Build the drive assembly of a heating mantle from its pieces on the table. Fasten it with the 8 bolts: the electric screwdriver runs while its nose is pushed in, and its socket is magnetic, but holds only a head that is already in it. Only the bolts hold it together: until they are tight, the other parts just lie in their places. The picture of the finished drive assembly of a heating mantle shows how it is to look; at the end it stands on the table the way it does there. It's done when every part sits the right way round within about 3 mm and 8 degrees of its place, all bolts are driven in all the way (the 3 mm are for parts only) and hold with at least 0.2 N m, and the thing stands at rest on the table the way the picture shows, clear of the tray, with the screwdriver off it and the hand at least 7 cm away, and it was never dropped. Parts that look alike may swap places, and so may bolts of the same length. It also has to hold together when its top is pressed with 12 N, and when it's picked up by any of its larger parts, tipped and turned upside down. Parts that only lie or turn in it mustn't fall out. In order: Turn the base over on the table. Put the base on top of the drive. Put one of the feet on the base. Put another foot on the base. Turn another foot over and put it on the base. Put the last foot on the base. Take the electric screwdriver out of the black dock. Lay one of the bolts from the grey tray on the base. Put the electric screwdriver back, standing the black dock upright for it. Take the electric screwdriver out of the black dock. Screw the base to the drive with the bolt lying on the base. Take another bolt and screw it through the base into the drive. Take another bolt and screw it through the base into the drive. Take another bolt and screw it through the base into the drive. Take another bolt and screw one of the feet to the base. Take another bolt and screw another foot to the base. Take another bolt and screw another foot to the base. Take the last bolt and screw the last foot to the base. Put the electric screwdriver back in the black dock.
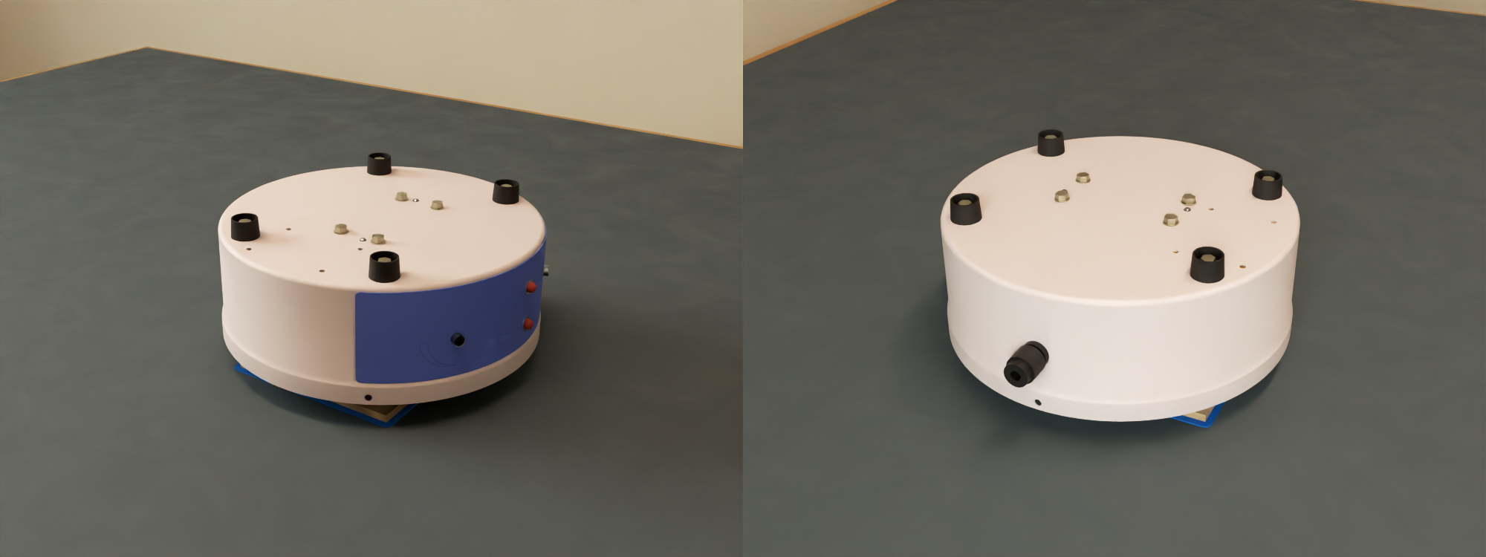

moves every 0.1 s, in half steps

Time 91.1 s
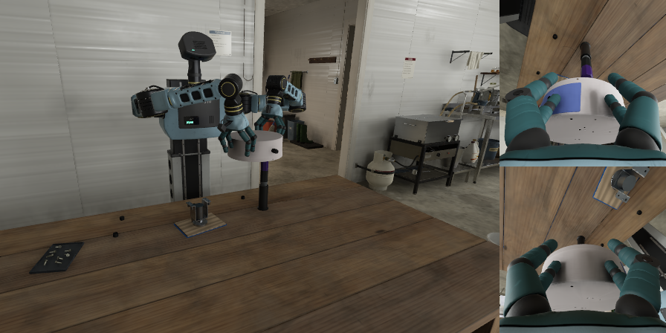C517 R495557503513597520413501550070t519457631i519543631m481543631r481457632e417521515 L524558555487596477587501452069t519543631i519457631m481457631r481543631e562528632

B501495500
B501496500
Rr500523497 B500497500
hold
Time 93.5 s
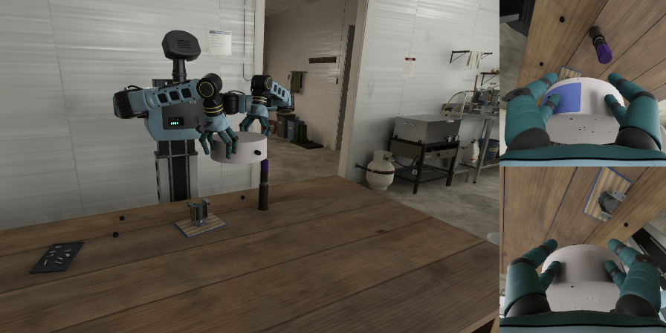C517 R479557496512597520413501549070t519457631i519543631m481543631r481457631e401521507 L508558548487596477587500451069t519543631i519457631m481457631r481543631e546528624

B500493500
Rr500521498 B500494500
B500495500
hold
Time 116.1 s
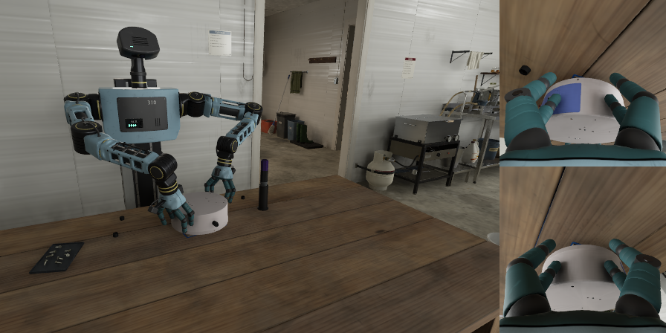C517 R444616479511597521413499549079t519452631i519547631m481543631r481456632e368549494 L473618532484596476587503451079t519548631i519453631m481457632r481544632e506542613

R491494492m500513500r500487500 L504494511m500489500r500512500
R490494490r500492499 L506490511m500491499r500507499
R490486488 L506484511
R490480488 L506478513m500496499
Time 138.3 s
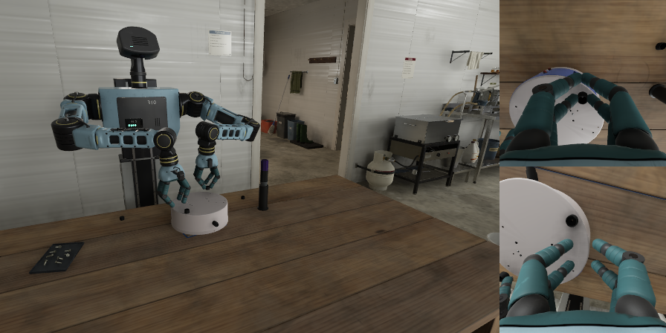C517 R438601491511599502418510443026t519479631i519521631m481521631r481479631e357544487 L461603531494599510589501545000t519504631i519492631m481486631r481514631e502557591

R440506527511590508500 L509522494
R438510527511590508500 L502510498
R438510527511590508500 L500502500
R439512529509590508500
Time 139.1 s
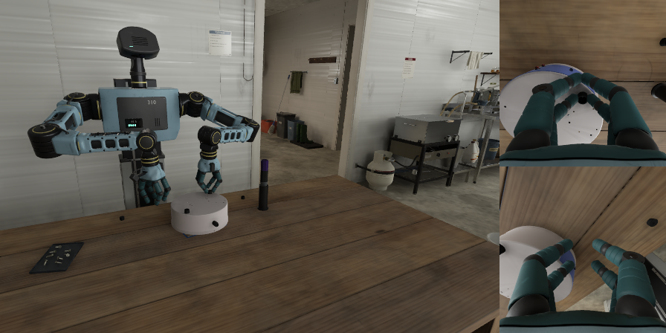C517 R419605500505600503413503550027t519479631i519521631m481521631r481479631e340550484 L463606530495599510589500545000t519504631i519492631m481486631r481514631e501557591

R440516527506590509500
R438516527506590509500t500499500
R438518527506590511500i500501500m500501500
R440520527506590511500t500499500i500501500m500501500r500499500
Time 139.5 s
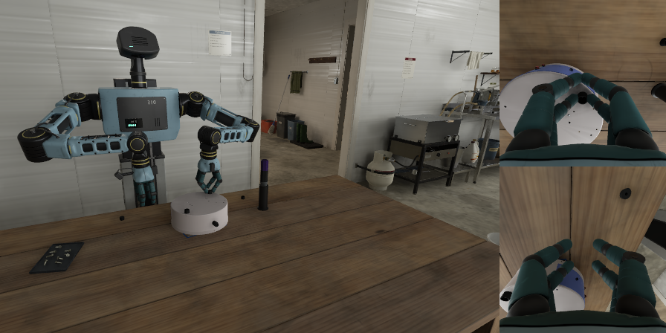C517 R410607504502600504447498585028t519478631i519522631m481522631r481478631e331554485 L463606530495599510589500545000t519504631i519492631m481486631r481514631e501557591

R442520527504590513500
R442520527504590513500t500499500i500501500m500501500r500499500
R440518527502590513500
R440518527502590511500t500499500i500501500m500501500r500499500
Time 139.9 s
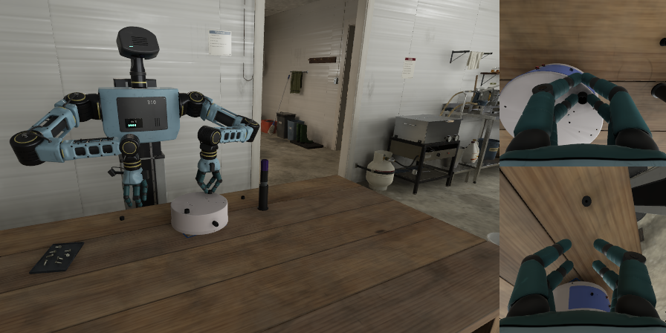C517 R399611508498600506507494600031t519477631i519523631m481523631r481477631e323557487 L463606530495599510589500545000t519504631i519492631m481486631r481514631e501557591

R440516525502590513500
R440516523502590513500t500499500i500501500m500501500r500499500
R440518525501590515500
R440522525499590514500i500501500m500501500r500499500
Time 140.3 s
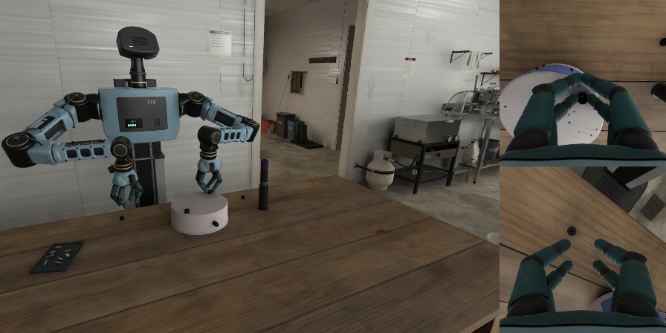C517 R389614511495600509553495585032t519476632i519524631m481524631r481476632e314560490 L463606530495599510589500545000t519504631i519492631m481486631r481514631e501557591

R446526524500582512500
R455530520498570510500
R471534515498546508500
R484536507
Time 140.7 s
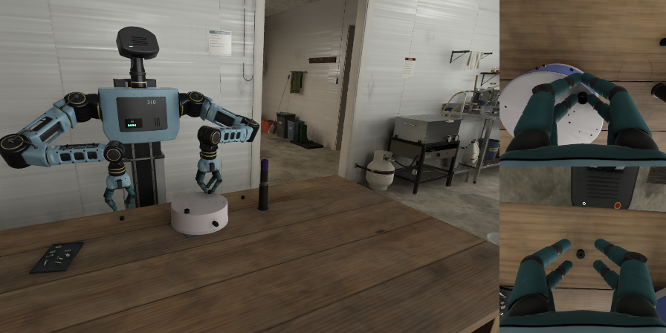C517 R380619514493599511587500550033t519476632i519525631m481524632r481476632e307562494 L463606530495599510589500545000t519504631i519492631m481486631r481514631e501557591

R493526503
R498514502
hold
hold
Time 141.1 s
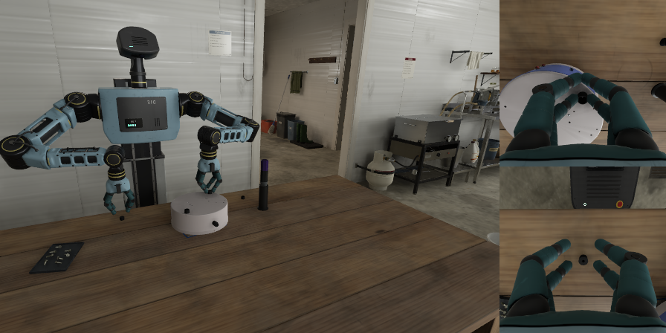C517 R378624515492599511589502545033t519476632i519525631m481525632r481475632e306563495 L463606530495599510589500545000t519504631i519492631m481486631r481514631e501557591

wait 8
L500500502
L502502502
L501502504
L501502504
hold
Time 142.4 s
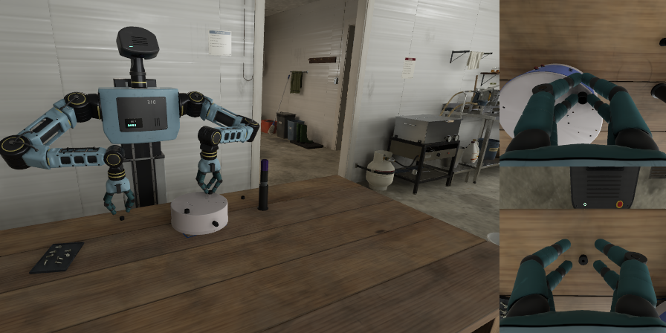C517 R378623515492599511589502545033t519476632i519525631m481525632r481475632e306563495 L463606530495599510589500545000t519504631i519492631m481486631r481514631e501557591

hold
Lt500497498i500506497m500508497r500492497
Lt500504500i500499499m500503498r500497498
Lt500512500i500491500m500497499r500503499
Lt500515501i500488501m500494500r500506500
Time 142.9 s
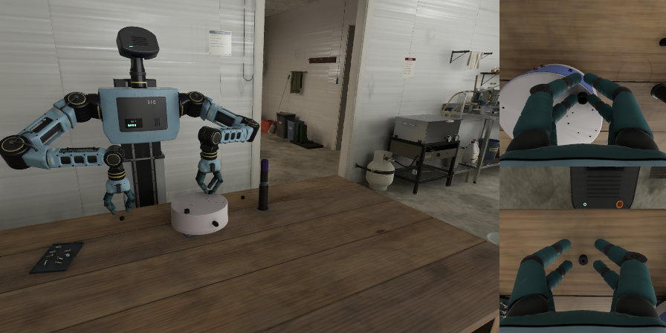C517 R378623515492599511589502545033t519476632i519525631m481525632r481475632e306563495 L463607530495599510589500545007t519511631i519488630m481484631r481516631e501557591

Lm500494500r500506500
Lr500504500
Lm500498500
hold
Lt500501500i500498500r500501500
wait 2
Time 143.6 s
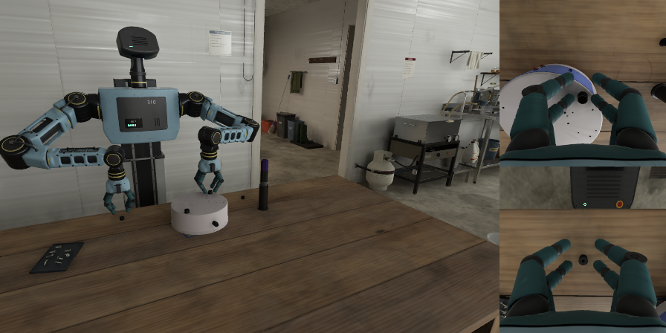C517 R378623515492599511589502545033t519476632i519525631m481525632r481475632e306563495 L463607530495599510589500545024t519521631i519480631m481479631r481521631e501557591

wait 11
R500504502t500501500i500499500m500499500r500501500
R500514498496500497500
R501524496495500495500t500503499i500496499m500496499r500504499
R501528496t500506498i500491497m500491497r500509497
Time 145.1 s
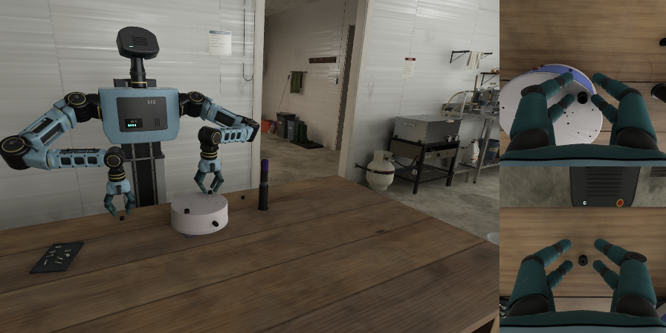C517 R379626514493599510589502545031t519477631i519524631m481523631r481477631e306564496 L463607530495599510589500545026t519521631i519479631m481479631r481521631e501557591

R500526498t500506498
R500522500t500505499i500493498m500492498r500508498
R500514502i500495499
R500508502t500503500m500496500r500504500
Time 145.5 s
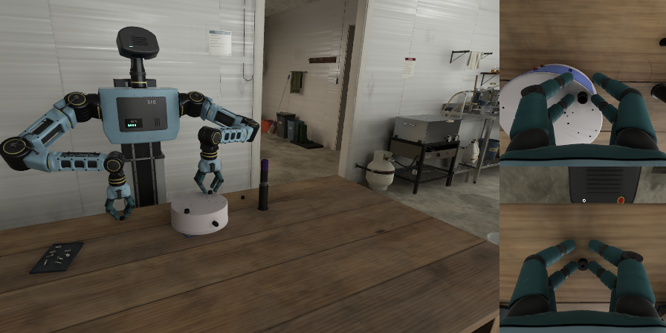C517 R379630514494599509589501545016t519483630i519515629m481516629r481484629e306565497 L463607530495599510589500545026t519521631i519479631m481479631r481521631e501557591

Rt500497501i500505502m500505502r500495502
R498500502m500506503r500494503
Rt500496501m500507502r500493502
Ri500503501m500506502r500493502
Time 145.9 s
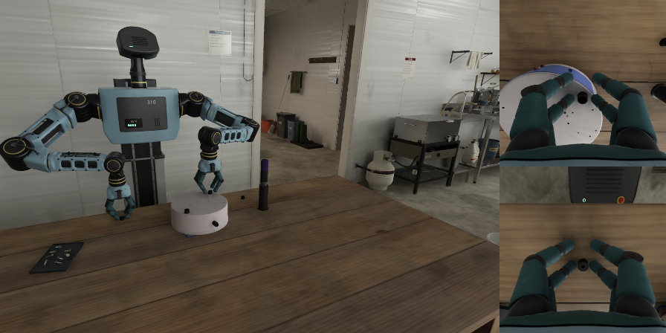C517 R379630514495599509589501545022t519481631i519519630m481519631r481482631e306565497 L463607530495599510589500545026t519521631i519479631m481479631r481521631e501557591

hold
Rm500504501
Rr500496501
R498500500
Rt500504500i500496500m500495500r500504500
Rr500505500
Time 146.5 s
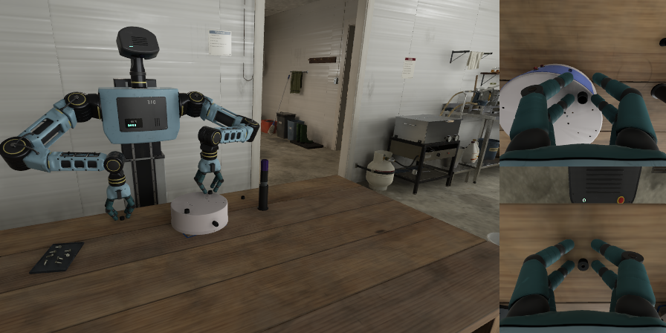C517 R379629514495599509589501545021t519482631i519518631m481520632r481480631e306565497 L463607530495599510589500545026t519521631i519479631m481479631r481521631e501557591

Rt500504500i500496500m500494499
R500500502t500504500i500496500m500494499r500506499
Rt500504501i500496501m500494500r500505500
Rt500504500i500496500m500495500r500505500
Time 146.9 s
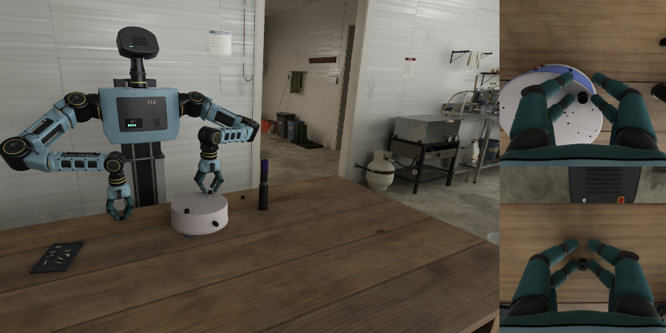C517 R379629514494599509589501545011t519487631i519514631m481515632r481484631e306565497 L463607530495599510589500545026t519521631i519479631m481479631r481521631e501557591

Rt500505500i500495500m500501500r500500499
Rt500506500i500494500m500501499r500500499
Ri500495500
Rt500505500i500495500
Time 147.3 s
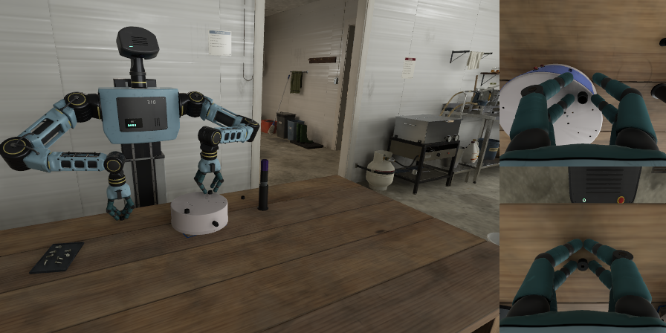C517 R379630514494599509589501545000t519493631i519508631m481516631r481484631e306565497 L463607530495599510589500545026t519521631i519479631m481479631r481521631e501557591

Rt500501499i500498499m500497499r500502499
Rt500504498i500494497m500492498r500507498
Rt500504497i500493496m500491497r500509497
Rt500505498m500491497
Rt500504498i500493497
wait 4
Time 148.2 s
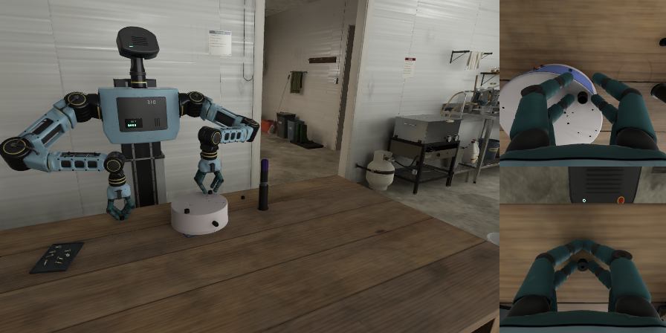C517 R379630514494599509589501545000t519494630i519506630m481514631r481485631e306565497 L463607530495599510589500545026t519521631i519479631m481479631r481521631e501557591

R500494500507500503500
R501488496518500510500
R503486494529500516500
R503490494535500519500
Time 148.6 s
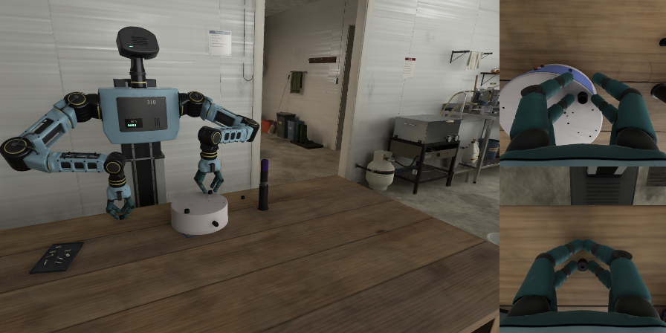C517 R379628513489598518589501545000t519494630i519506630m481514631r481485631e308565495 L463606530495599510589500545026t519521631i519479631m481479631r481521631e501557591

R505492497537500519500
R503494496539500518500
R503494494539502518500
R502494492539502520500
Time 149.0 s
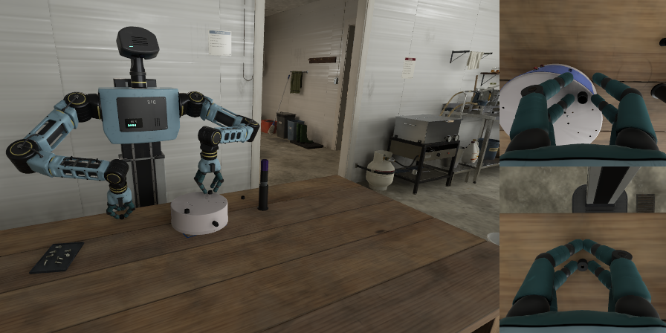C517 R380627513477587543589501545000t519494630i519506630m481514631r481485631e314566494 L463607530495599510589500545026t519521631i519479631m481479631r481521631e501557591

R503494494537500519500
R503496494537500519500
R503498494537500517500e550506493
R503498494539500518500e553500490
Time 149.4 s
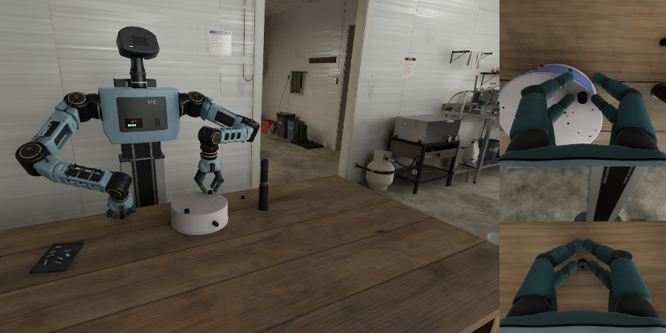C517 R380627512468571562589501545000t519494630i519506630m481514631r481485631e322568493 L463607530495599510589500545026t519521631i519479631m481479631r481521631e501557592

R503498494537500517500e557496489
R503502494537500519500e560496493
R501502494533500517500e560496495
R501504494528500514500e556496497
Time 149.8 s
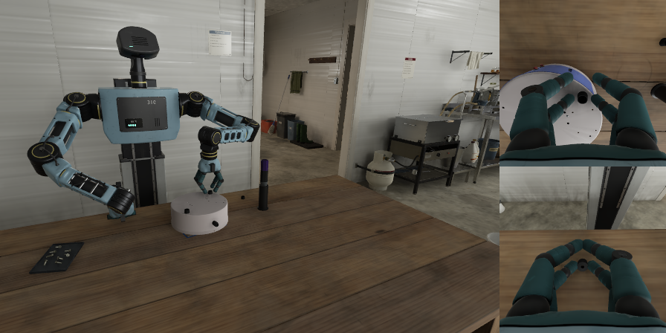C517 R381627511461551576589500545000t519494630i519506630m481514631r481485631e332567492 L463607530495599510589500545026t519521631i519479631m481479631r481521631e502557592

R501504496519500508500
R501504496e527492495
R501502496
R499502496
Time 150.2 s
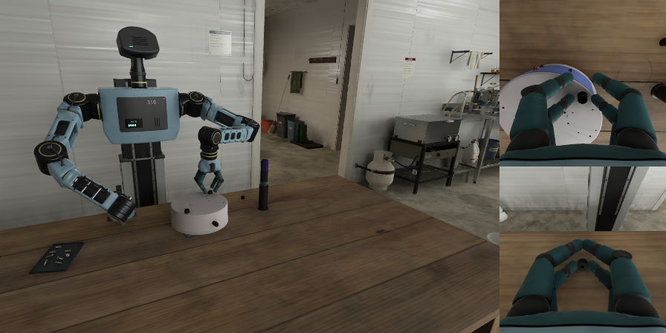C517 R381628510459545580589500545000t519494630i519506630m481514631r481485631e337566491 L463607530495599510589500545026t519521631i519479631m481479631r481521631e501557592

Re509492496
hold
R498500500
hold
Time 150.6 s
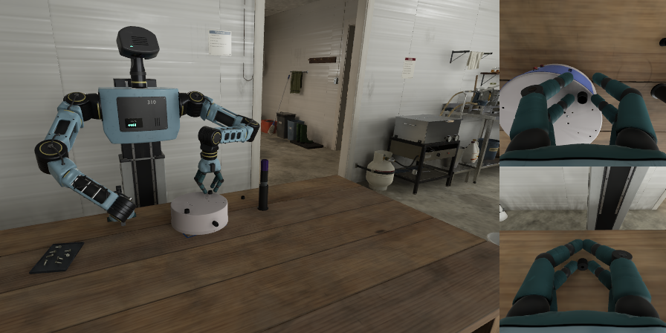C517 R381628510460545579589500545000t519494630i519506630m481514631r481485631e338565491 L463607530495599510589500545026t519521631i519479631m481479631r481521631e501557592

hold
hold
Rt500503499i500494498
Rt500498500i500500499m500496499r500504499
R498500502500498502500t500491501i500508500m500502500r500499500e509494498
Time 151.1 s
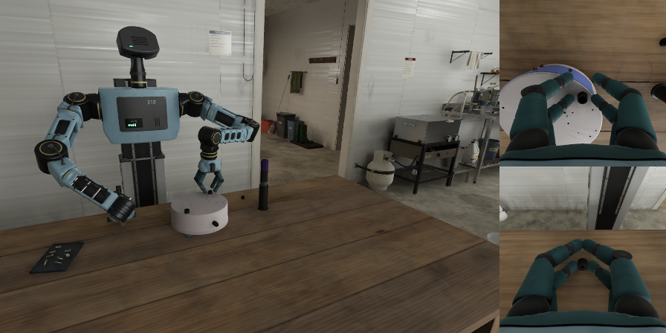C517 R381628510460545579589500545000t519493630i519507630m481515631r481485631e338565491 L463607530495599510589500545026t519521631i519479631m481479631r481521631e501557592

Rt500487501i500513501m500505501r500496501
R500498502496500499500m500504500
R497488506487500493500t500492500i500510501m500506500r500494500
R497480507478500490500t500494500i500507500m500506500r500494500
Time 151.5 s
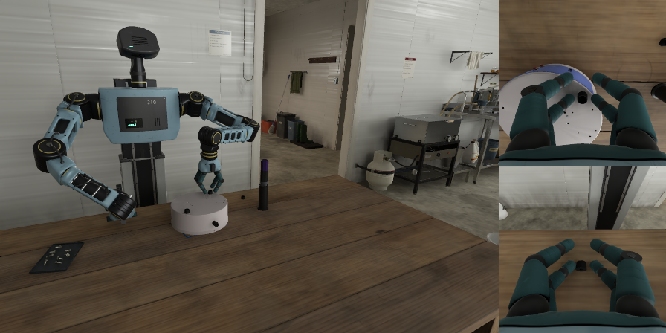C517 R381627510460550577589501546024t519480631i519520631m481520631r481480631e337564490 L463607530495599510589500545026t519521631i519479631m481479631r481521631e501557592

R494476511471500484500m500504500r500496500
R493480513463500481500i500503500m500503500r500497500
R493488515454500477500
R493494515446500473500t500499500i500502500
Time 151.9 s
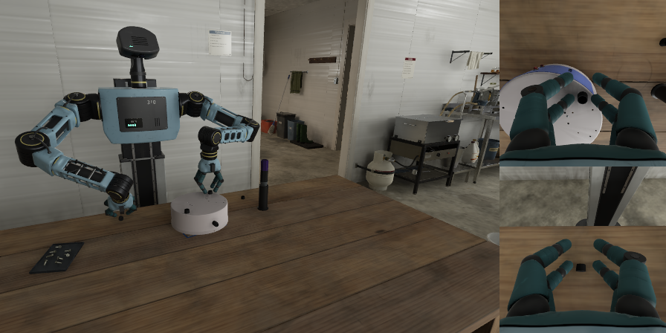C517 R380625512467572561589502546031t519477631i519523631m481524631r481476631e327558487 L463607530495599510589500545026t519521631i519479631m481479631r481521631e501557592

R493500515441500470500
R493500515439500468500t500499500m500501500r500499500
R493502513439500468500
R493500513445500471500
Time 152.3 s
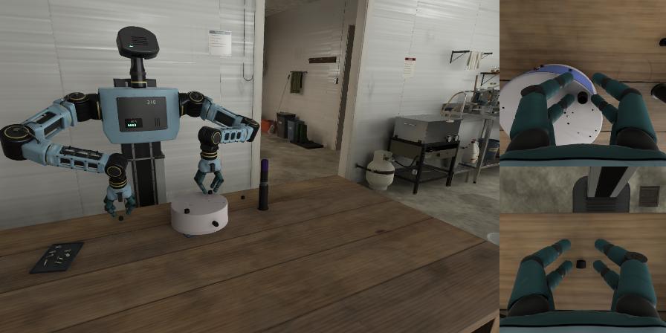C517 R379625513481592534589502546033t519476631i519525631m481524631r481476631e316552487 L463607530495599510589500545026t519521631i519479631m481479631r481521631e501557592

R496500509458500477500
R497500506472500484500e475512511
R499502504485500491500 L500500500
R498502502
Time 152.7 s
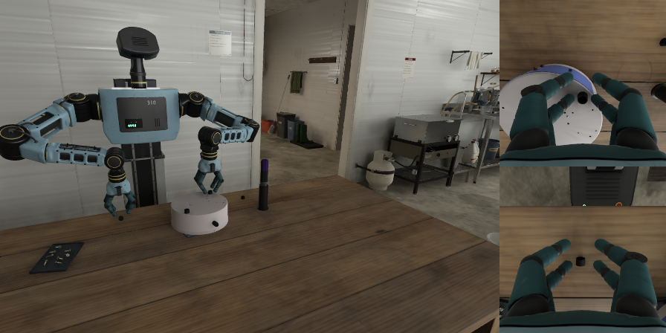C517 R379625514492599513589501545033t519476631i519525631m481525631r481475631e310553489 L463607530495599510589500545026t519521631i519479631m481479631r481521631e502558591

hold
hold
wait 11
R498504502498502500500t500503499i500497499m500497499r500503499
R498514500492508498500t500506498i500492498m500492498r500508498
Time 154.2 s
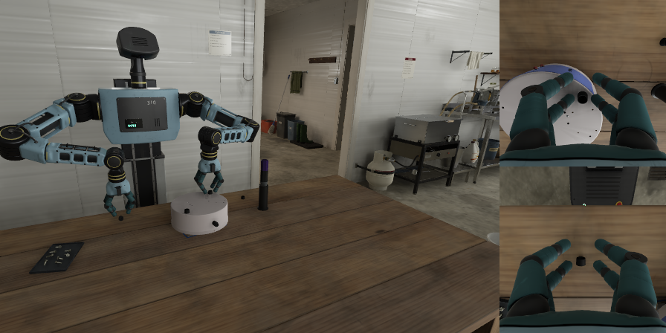C517 R379625514492599513589501545032t519476631i519524631m481524631r481476631e310553489 L463607530495599510589500545026t519521631i519479631m481479631r481521631e501558591

R496522497491512496500i500492498m500492498r500508498
R494526497493510497500t500505499i500493498m500493498r500507498
R494522497t500503500i500495499m500495499r500505499
R498514500t500503500i500496499m500496499r500504499
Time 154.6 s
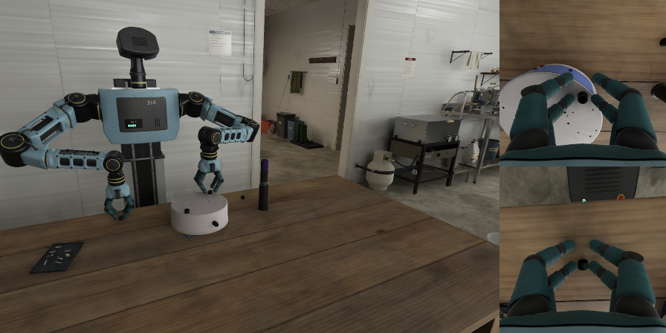C517 R378629513494599509592502540018t519483630i519516629m481516629r481484629e307560493 L463607530495599510589500545026t519521631i519479631m481479631r481521631e502558591

Rt500497501i500504502m500504502r500496502
Rm500505502
Rt500497501m500506502r500494502
Rm500503501r500497501
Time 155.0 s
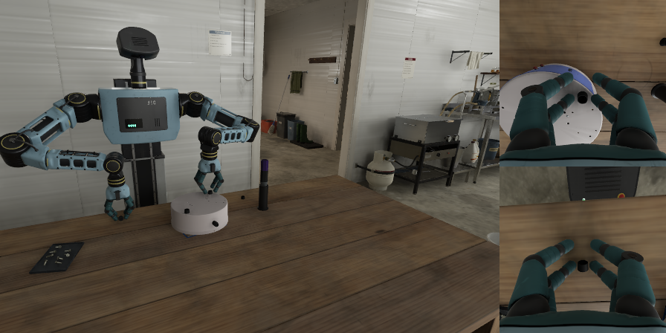C517 R379630513494599509592502540023t519480631i519519631m481519631r481481631e307561493 L463607530495599510589500545026t519521631i519479631m481479631r481521631e501558591

hold
Rm500502501
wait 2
Rt500504500i500495500m500496500r500504500
Rm500495500
Rt500504500r500505500
Rt500504500i500495500m500495500r500505500
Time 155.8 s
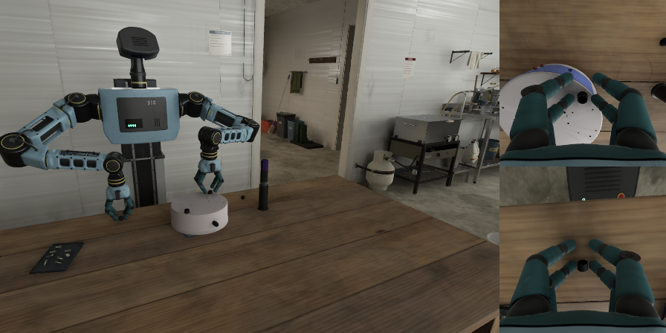C517 R379630513494599509592502540016t519484631i519516631m481517631r481484631e307561493 L463607530495599510589500545026t519521631i519479631m481479631r481521631e501558591

Rt500504500i500495500m500495500r500505500
Rt500504500m500495500r500501500
Rt500504500i500495500m500500499r500499500
Rt500504500i500495500m500500499
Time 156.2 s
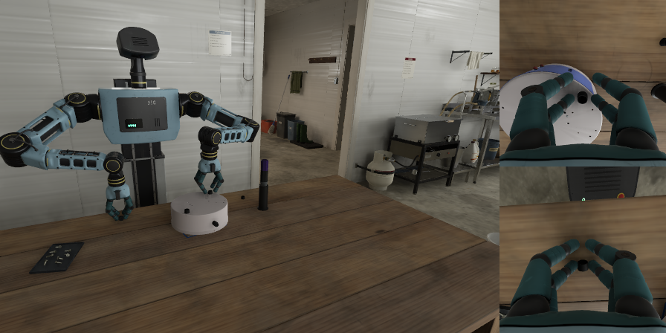C517 R379629513495599509592501540007t519488631i519511631m481515632r481485632e307561493 L463607530495599510589500545026t519521631i519479631m481479631r481521631e501558591

R498500502t500504500i500495500
Rt500504500i500495500
Rt500504500
Rt500501499i500498499m500498499r500503499
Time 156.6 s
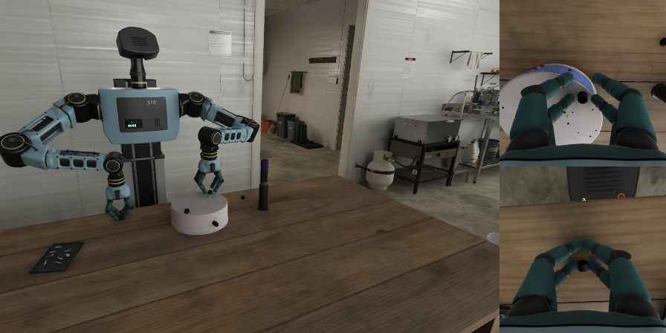C517 R379630513494599509592502540000t519493631i519506631m481516631r481484631e307561493 L463607530495599510589500545026t519521631i519479631m481479631r481521631e501558591

Rt500503498i500493497m500493498r500508498
Rt500504498i500492496m500492498r500509497
Rm500492497r500509497
hold
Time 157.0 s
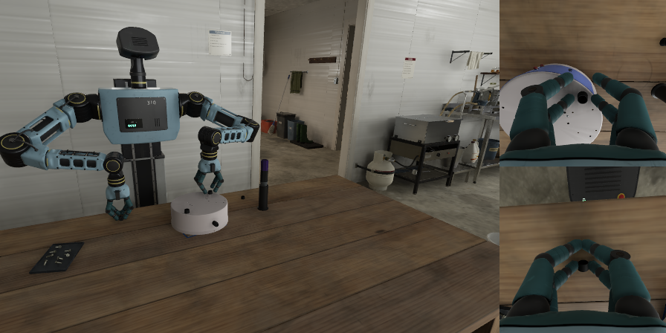C517 R379630513494599509592502540000t519493631i519505631m481515631r481486631e307561493 L463607530495599510589500545026t519521631i519479631m481479631r481521631e501558591

R500502500t500504498m500492497
hold
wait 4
R500500502
hold
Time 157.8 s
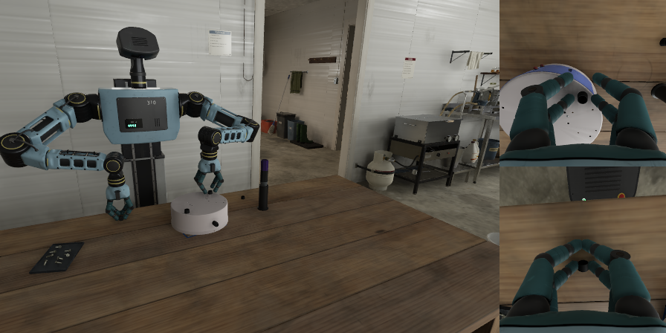C517 R379630513494599509592502540000t519493630i519505631m481515631r481486631e307561493 L463607530495599510589500545026t519521631i519479631m481479631r481521631e501558591

hold
hold
hold
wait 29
Re496516511
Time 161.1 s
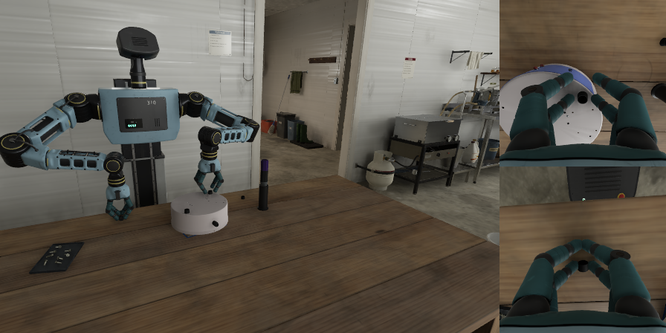C517 R379630513494599509592502540000t519493630i519505631m481515631r481486631e307561493 L463607530495599510589500545026t519521631i519479631m481479631r481521631e501558591

R498496500507500503500
R498490498519500508500
R499488496528500514500
R501488494536500515500
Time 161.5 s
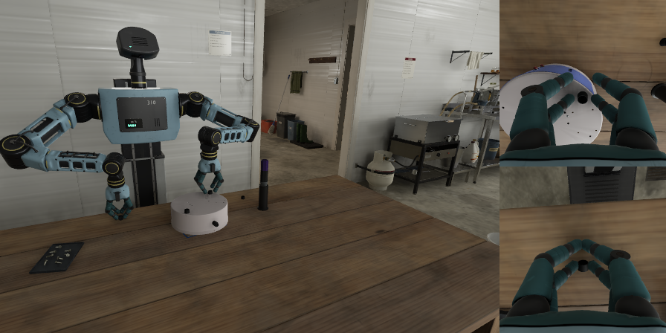C517 R378628512489597520592502540000t519493630i519505631m481515631r481486631e308562494 L463607530495599510589500545026t519521631i519479631m481479631r481521631e501558591

R503490494539500518500
R505492497540500516500
R503494494540500516500
R503494493540500516500
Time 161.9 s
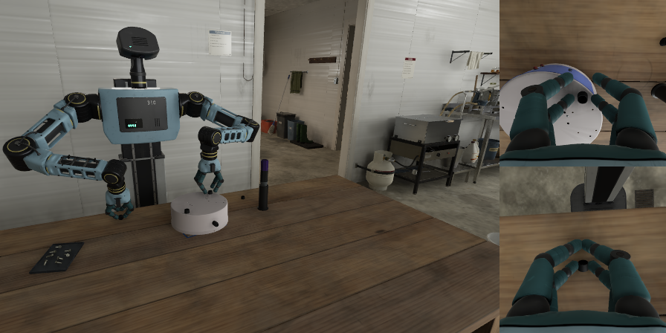C517 R379627512479588544591501541000t519493630i519505631m481515631r481486631e313563493 L463607530495599510589500545026t519521631i519479631m481479631r481521631e501558591

R503496493539500518500
R503498493539500518500
R503500494539500518500
R501500494540500516500e549510497
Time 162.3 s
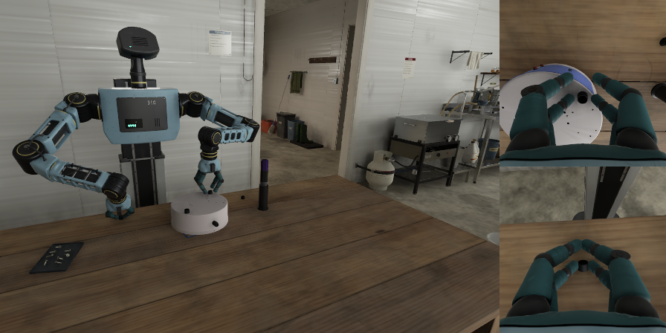C517 R380627511470571564591501541000t519493630i519505631m481515631r481486631e321566492 L463607530495599510589500545026t519521631i519479631m481479631r481521631e502558591

R501500494538500516500e552504494
R501502494536500515500e556500493
R503504494528500514500
R501504496517500507500e536496495
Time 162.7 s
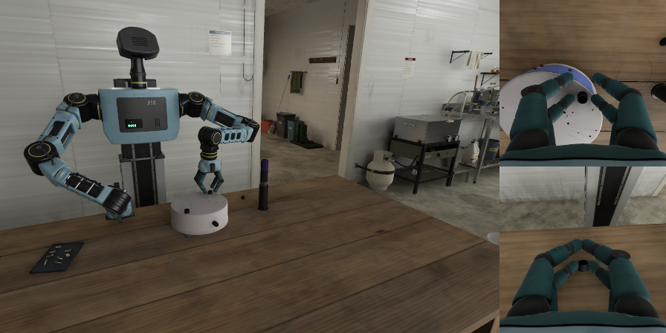C517 R380628510465553577591501541000t519493630i519505631m481515631r481486631e330567491 L463607530495599510589500545026t519521631i519479631m481479631r481521631e501558591

R500504498507500503500
R498502498e514488492
R500502498
hold
